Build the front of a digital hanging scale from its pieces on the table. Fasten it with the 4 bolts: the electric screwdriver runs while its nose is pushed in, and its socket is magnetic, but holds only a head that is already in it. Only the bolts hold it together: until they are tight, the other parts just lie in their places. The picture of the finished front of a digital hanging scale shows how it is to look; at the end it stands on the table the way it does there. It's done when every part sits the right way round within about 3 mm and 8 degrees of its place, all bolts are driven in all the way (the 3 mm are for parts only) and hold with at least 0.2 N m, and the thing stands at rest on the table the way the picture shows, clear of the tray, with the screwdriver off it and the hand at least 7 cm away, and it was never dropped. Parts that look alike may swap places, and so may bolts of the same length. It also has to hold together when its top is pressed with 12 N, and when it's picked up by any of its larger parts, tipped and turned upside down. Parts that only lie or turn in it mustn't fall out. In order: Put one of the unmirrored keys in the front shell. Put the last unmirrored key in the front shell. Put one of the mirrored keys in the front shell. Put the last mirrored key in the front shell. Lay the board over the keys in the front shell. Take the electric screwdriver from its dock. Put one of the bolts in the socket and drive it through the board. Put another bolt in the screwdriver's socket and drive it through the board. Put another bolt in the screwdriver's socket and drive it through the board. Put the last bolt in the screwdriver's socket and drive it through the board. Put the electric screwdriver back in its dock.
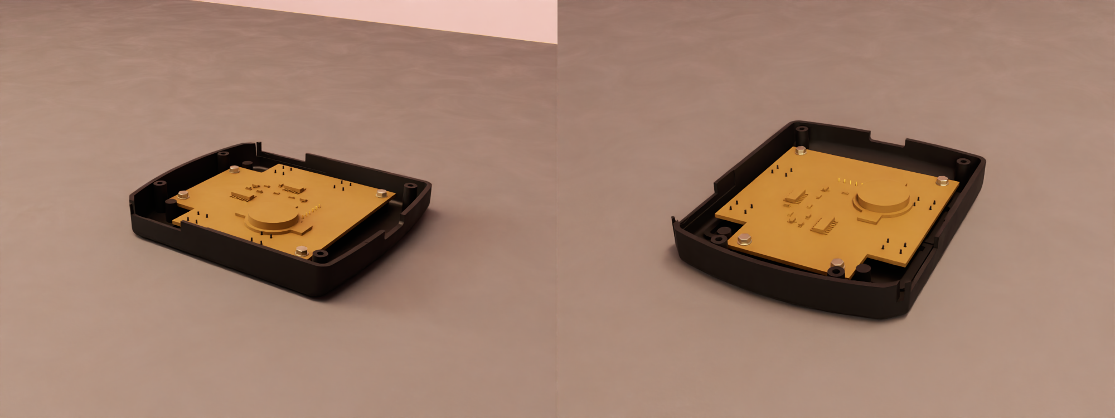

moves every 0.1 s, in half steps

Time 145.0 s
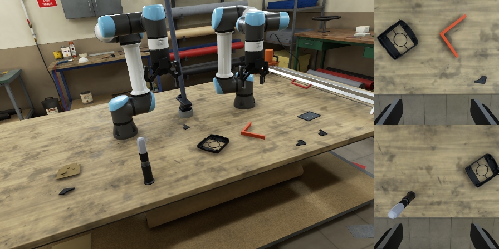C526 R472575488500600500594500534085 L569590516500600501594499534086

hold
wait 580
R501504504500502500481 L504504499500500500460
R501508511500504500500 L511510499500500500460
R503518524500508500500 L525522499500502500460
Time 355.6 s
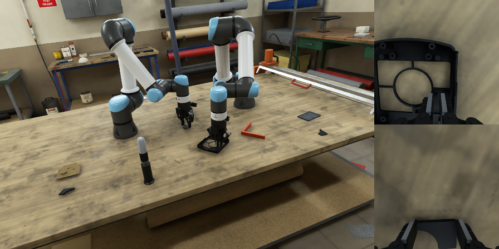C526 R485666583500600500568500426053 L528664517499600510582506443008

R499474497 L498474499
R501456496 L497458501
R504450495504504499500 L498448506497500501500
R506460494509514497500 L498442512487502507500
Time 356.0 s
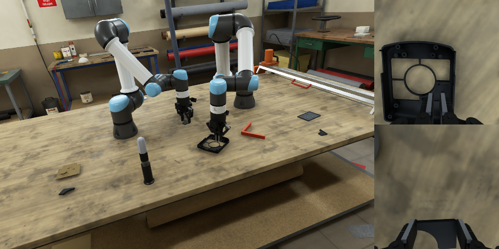C526 R486657582501600502566500425053 L528654518498600507582506443008

R510472488516522495500 L497442522480504511500
R511476485521526494500 L494436527474506515500
R512476483523528494500 L492432531472506516504
R512476481523530494500 L492430533470506516500
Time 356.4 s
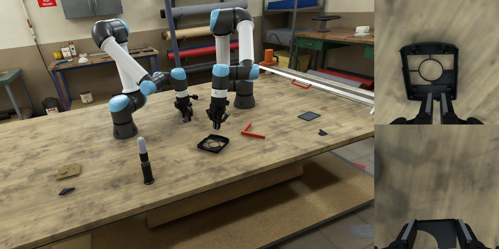C526 R488652579507598516550510414053 L527640524487598488579503439013

R512476481522528496500 L494430534468504515500
R512476481524528497500 L494430534468504515500
R513476479524528497500 L494432534469506513500
R515474478525528499500 L492432533469506513500
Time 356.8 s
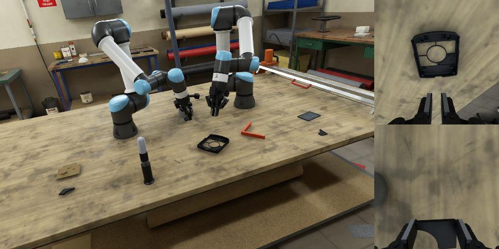C526 R490647575514595529533523408053 L525627530477592468577497436012

R515476479525526501500 L492430533469506513500
R514476481527526502500 L491428535469504513500
R514476481527526502500 L491430535469504513500
R513476479527526502500 L491432535467504513500
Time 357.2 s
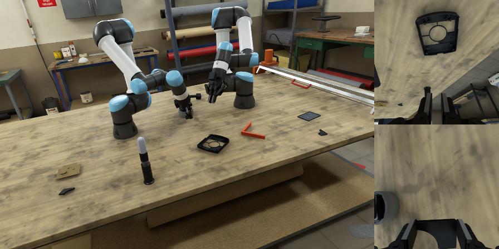C526 R494641570521587545512543411053 L523609539466577446575488435012

R513476479528524504500 L493434536467504513500
R513476479528524504500 L491432537467504511500
R513476479527524506500 L489430536467504511500
R512476481529522507500 L489430534467502511500
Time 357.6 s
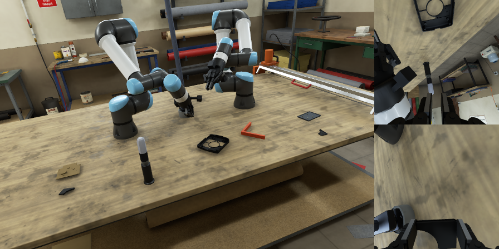C526 R496636566527577557494561421053 L521594547459558429575478438012

R512474481531520508500 L490438524469502511500
R513474479531520508500 L487456509476502509500
R513476479531520509500 L483478493484502505500
R514476481530520511500 L486496485
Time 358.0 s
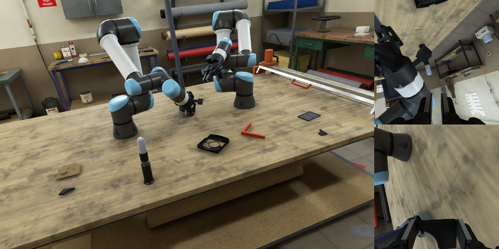C526 R499630561533565569479576438053 L518586548455544422576472441012

R515474479530518511500 L490504484497500501500
R513474479532516510500 L495504490
R513476479534516511500
R513476479534514513500
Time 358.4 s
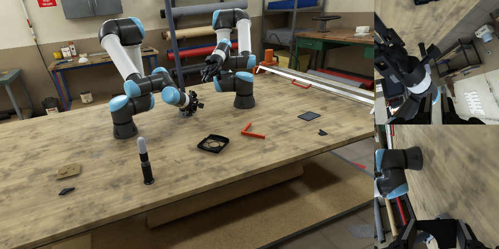C526 R502625558537552577467585459053 L517587547455543422576472441012

R513476479531512514500
R513476479531512514500
R513474479534512513500
R511474478534510513500
